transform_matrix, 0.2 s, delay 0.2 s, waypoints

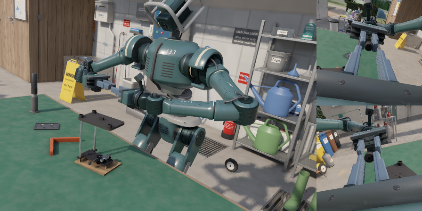R 380 -19 1070, -1 100 0, 100 1 0, 17. L 379 28 1069, -1 -100 0, -100 1 -1, 30. Base. Camera 1056 824 1348, -73 -62 -30, -67 73 13
right matrix: -0.002 1.000 -0.008 0.380 -0.001 0.008 1.000 -0.019 1.000 0.002 0.001 1.070; gripper: 0.017
left matrix: -0.006 -1.000 -0.006 0.379 0.002 0.006 -1.000 0.028 1.000 -0.006 0.002 1.069; gripper: 0.030
base: 0.000 0.000 0.000

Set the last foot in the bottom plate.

right matrix: -0.002 1.000 -0.008 0.380 -0.002 0.008 1.000 -0.019 1.000 0.002 0.002 1.069; gripper: 0.014
left matrix: -0.010 -1.000 -0.004 0.379 -0.002 0.004 -1.000 0.013 1.000 -0.010 -0.002 1.069
